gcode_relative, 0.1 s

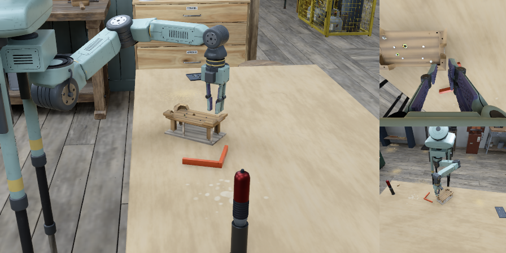R 742 104 140, 0 0 -100, 83 -56 0, 25. Base. Camera 552 -1444 760, 6 91 -41, 100 -7 0

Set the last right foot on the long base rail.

M100 (base) 1.8 -4.3 0.0
